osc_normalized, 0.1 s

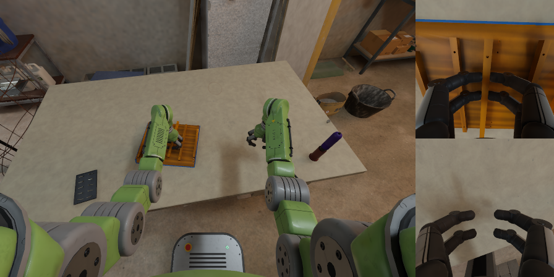R 555 -252 856, 2 0 -100, -28 -96 0, 30, tips 18 -23 131, 18 23 131, -18 22 130, -18 -23 131. L 585 189 787, 0 0 -100, 8 100 0, 7, tips 18 13 129, 18 -10 128, -18 -11 129, -18 11 129. Base. Head 0 56. Camera 106 0 1577, 56 0 -83, 0 -100 0

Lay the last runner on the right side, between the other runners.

[0.000, 0.000, 0.000, 0.000, 0.000, 0.000, 0.53, 0.000, 0.000, 0.000, 0.000, 0.000, 0.000, 0.000, 0.000, 0.000, 0.000, 0.000, 0.000, -0.002, 0.018, -0.010, 0.000, 0.000, 0.000, 1.00, 0.000, 0.000, 0.000, 0.000, 0.000, 0.000, 0.000, 0.000, 0.000, 0.000, 0.000, 0.000, 0.000, 0.000, 0.000, 0.000, 0.000]
